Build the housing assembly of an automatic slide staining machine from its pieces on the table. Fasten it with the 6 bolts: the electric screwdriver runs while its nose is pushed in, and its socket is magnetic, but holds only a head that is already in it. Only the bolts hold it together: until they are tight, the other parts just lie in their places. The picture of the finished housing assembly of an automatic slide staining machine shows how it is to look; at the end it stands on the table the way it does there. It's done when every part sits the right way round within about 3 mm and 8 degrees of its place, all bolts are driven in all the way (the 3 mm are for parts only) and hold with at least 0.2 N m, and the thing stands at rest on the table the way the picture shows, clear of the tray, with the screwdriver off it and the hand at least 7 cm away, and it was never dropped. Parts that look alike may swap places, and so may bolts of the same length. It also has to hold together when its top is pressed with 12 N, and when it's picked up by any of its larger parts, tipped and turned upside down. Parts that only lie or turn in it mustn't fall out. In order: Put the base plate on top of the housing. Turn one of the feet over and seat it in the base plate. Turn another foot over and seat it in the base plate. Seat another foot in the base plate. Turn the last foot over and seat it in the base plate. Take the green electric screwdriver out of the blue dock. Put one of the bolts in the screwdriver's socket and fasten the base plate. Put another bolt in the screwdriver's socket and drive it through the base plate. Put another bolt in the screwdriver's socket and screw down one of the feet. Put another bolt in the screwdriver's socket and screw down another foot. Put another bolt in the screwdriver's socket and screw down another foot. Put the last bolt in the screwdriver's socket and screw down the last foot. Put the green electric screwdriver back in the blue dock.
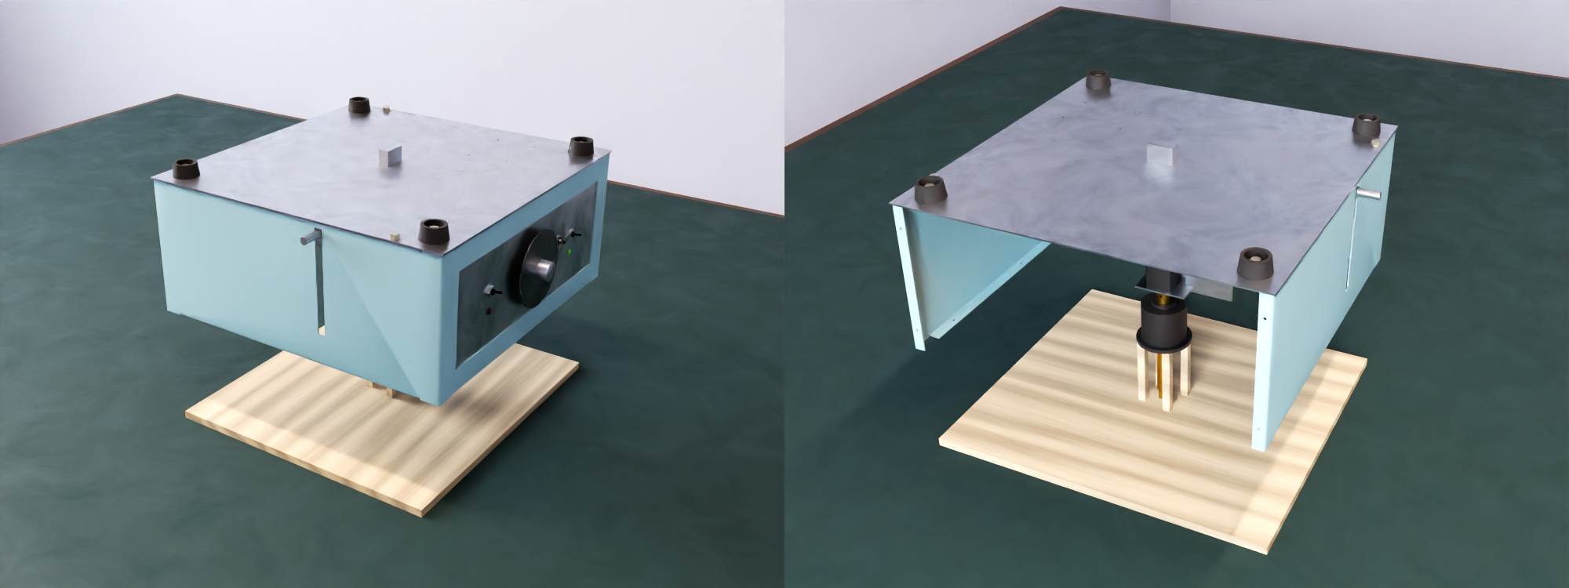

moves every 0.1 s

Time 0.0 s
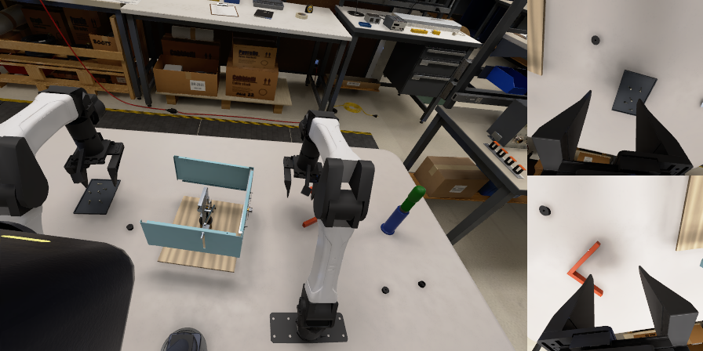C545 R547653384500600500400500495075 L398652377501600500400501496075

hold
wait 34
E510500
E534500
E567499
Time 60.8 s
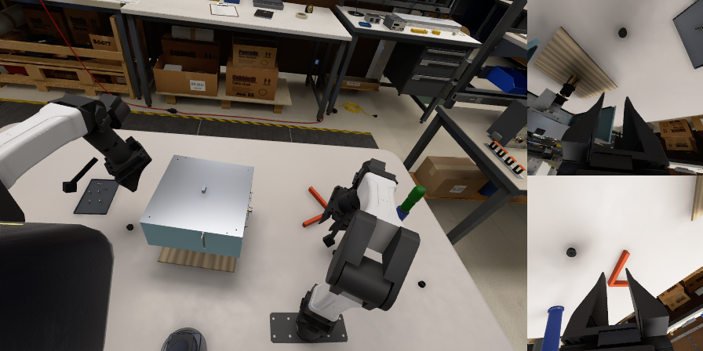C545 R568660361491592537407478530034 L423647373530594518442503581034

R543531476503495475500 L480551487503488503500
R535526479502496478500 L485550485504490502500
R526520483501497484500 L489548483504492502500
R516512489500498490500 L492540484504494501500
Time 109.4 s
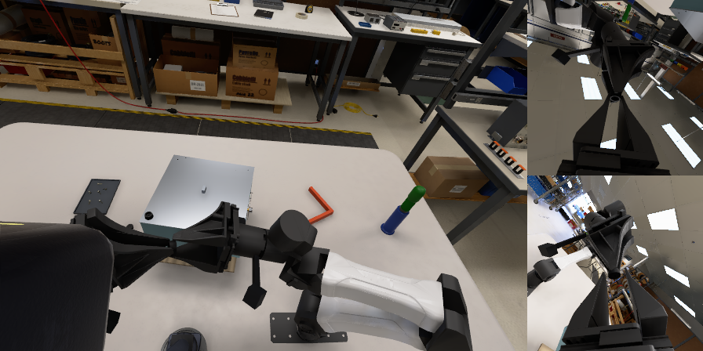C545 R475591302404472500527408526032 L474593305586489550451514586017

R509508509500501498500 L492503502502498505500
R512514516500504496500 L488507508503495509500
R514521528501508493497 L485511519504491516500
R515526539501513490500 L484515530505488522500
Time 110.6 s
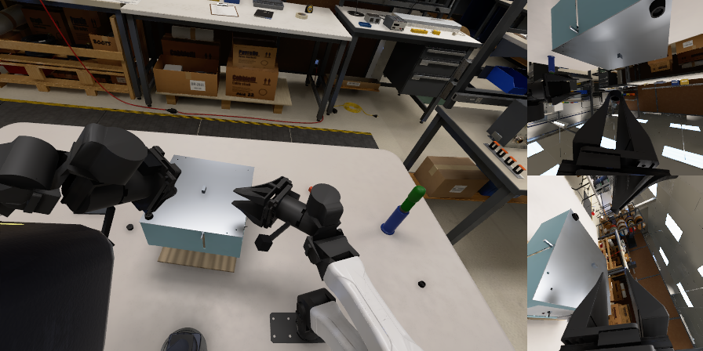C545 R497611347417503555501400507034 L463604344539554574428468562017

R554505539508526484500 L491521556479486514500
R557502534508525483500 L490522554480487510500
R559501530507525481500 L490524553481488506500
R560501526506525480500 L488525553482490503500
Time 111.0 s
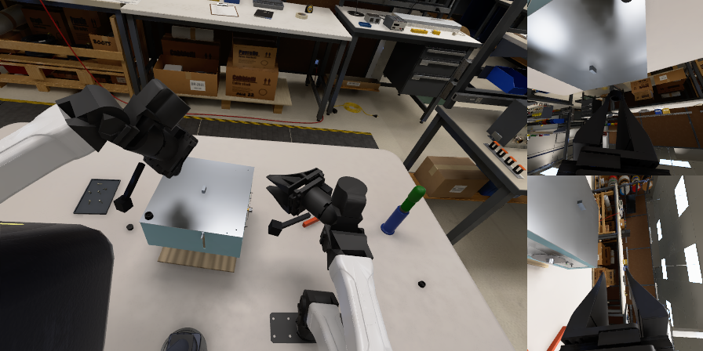C545 R518612361441511580480402499034 L459612364519576562422474556017

R560504523503524480500 L488526553483491500500
R561506521500522480500 L488525552485492498500
R561509517496520481500 L490525550488493497500
R562512514494519482500 L491525547491495496500
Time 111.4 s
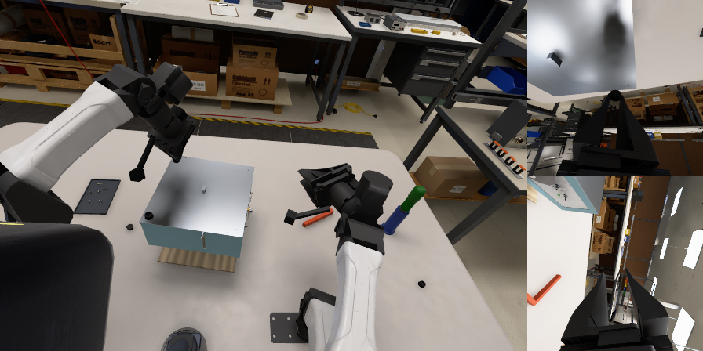C545 R540614370471521593456410506034 L454621384515587548415486551017

R562515510491518484500 L493521537494496496500
R561517506490517485500 L494515526496498497500
R561518501488516486500 L497508514
R561519496487514486500
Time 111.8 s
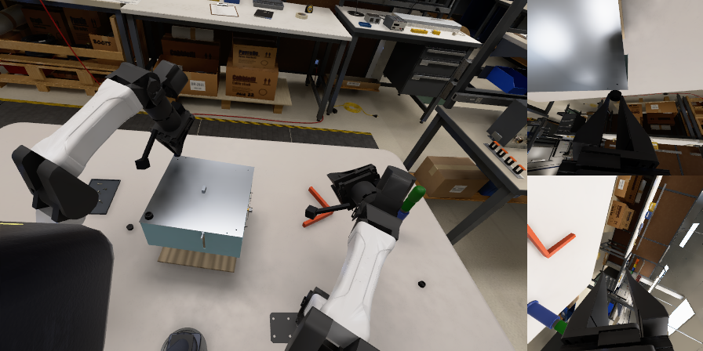C545 R563620374498535594442423527034 L452627395517589543413493549017

R560520492486513487500
R559522488485512488500
R558523485484511489500
R558524483483510490500
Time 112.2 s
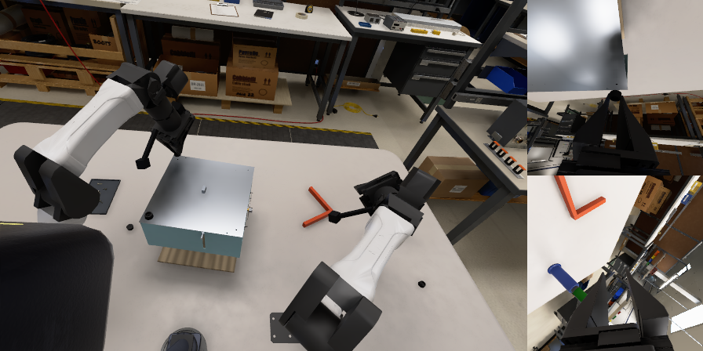C545 R585628371520549585437440549034 L452627395517589543413493549017

R558525479483509491500
R556526476482507493500
R553526472482506494500
R549526470482505495500
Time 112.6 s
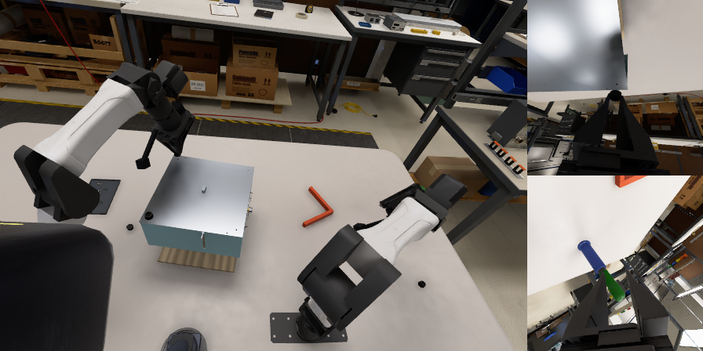C545 R607637364534564569437461567034 L452628395517589543413493549017

R546527467482504496500
R545529466481504498500
R543530464481503499500
R540532463482502500500
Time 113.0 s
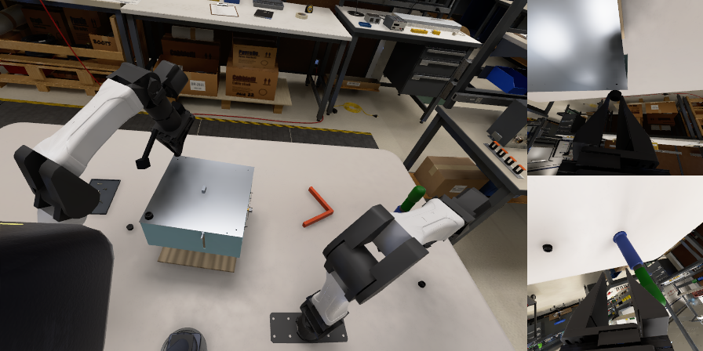C545 R625648352541576551439481577034 L452627395517589543413493549017

R536533463483500501500
R534535463483499503500
R532537464483499504500
R528536468485499504500
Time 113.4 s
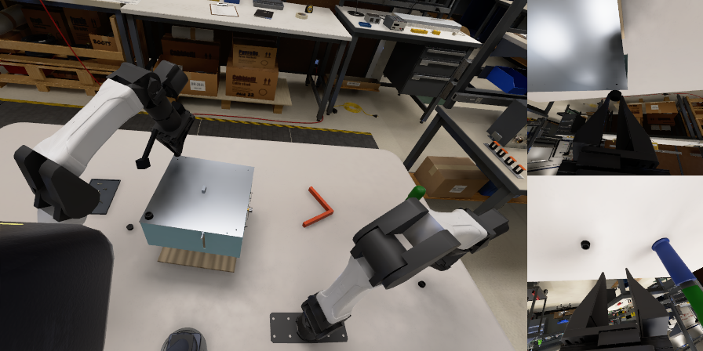C545 R639661339539586533439498579034 L452627395517589543413493549017

R520529474489499503500
R513521482493499503500
R507511490496499502500
hold
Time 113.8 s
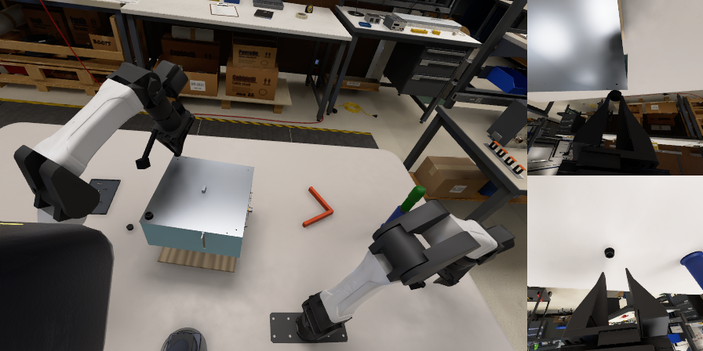C545 R645669332537590524438504579034 L452628395517589543413493549017

hold
hold
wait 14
L500502500
L500504500
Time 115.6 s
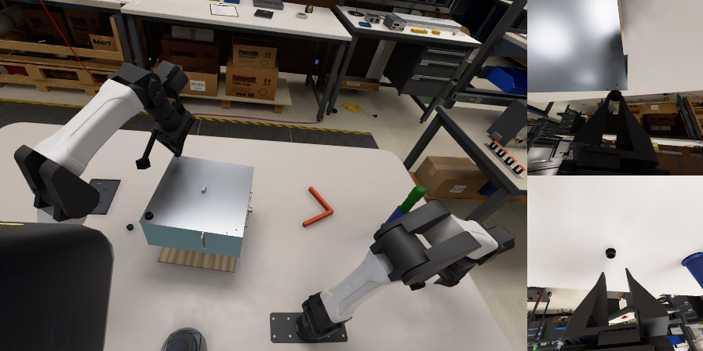C545 R645669331536590523438504578034 L451628395517589543413493549017

L500506499499500500500
L500507499
L501508499
L501508500
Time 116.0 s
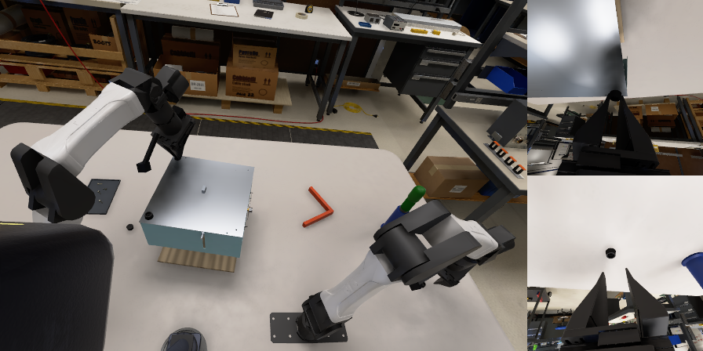C545 R645669331536590523438504578034 L451631395517589542413493549017

L500506500
L500504500
hold
L500503499499500500515
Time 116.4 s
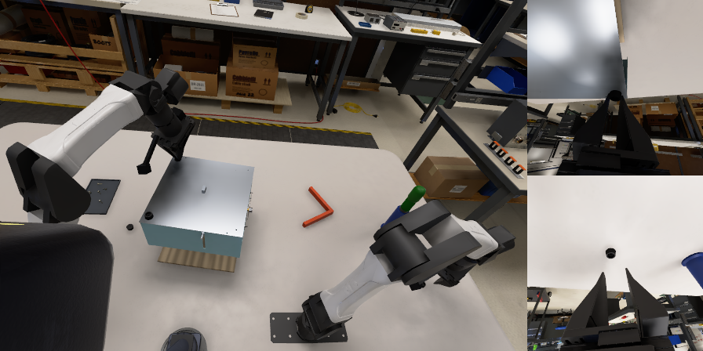C545 R645669331536590523438504578034 L451632395517589543413493549017

L500502499
hold
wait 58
R500502499 L500499500
R500505499500501500500 L501498501
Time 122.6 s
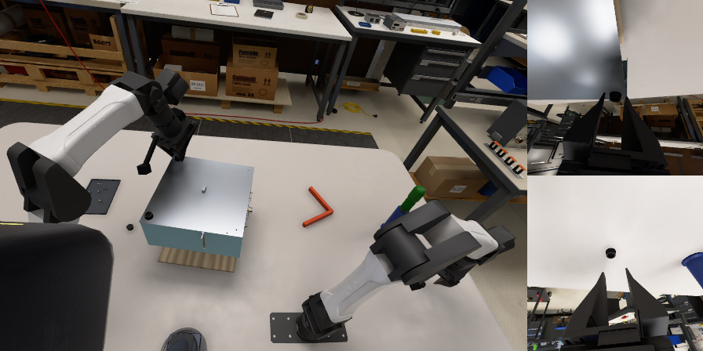C545 R645670331536590523438504578034 L451632395517589542413493549032

R500511499500503500500 L501494501
R501516499500505500500 L500492500
R501518498500506500500 L500490499
R501518498500505499500 L500490500
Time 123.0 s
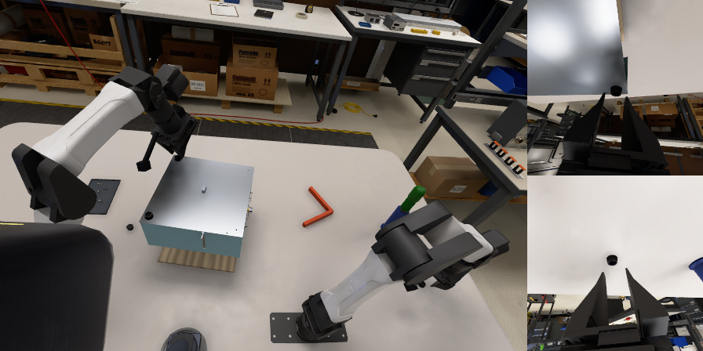C545 R645674331537590522442504581034 L451629395517589543413493549032

R501515499500504499500 L500491500
R501511498 L500494499
R501508499
R500506500
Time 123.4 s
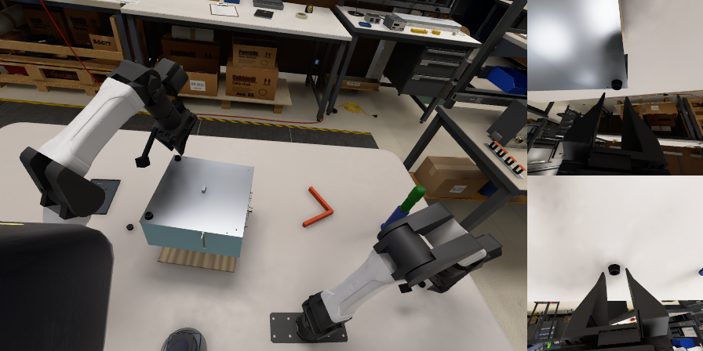C545 R645679331539590521445505583034 L451627395517589542413493549032

L500500500
hold
hold
R500501500499500501496
